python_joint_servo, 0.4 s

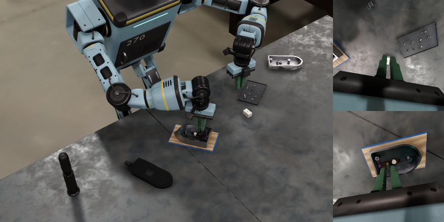R joints 91 10 -65 76 60 -101 110, 554 -43 827, 0 0 -100, -80 -60 0, 12. L joints 106 43 -80 103 82 -94 52, 508 206 886, 0 -1 -100, 13 99 -1, 10. Torso joints 398. Base. Camera 1573 -868 2164, -61 40 -69, 58 81 -4
right.servo_j([1.585, 0.181, -1.134, 1.333, 1.041, -1.763, 1.928])
right.gripper.move(0.012)
left.servo_j([1.844, 0.744, -1.402, 1.796, 1.434, -1.633, 0.909])
left.gripper.move(0.010)
torso.move(0.398)
base.move(0.000, 0.000, 0.000)

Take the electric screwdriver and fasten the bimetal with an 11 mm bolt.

right.servo_j([1.667, 0.351, -1.167, 1.497, 1.189, -1.793, 1.975])
left.servo_j([1.781, 0.922, -1.424, 1.849, 1.400, -1.549, 0.998])
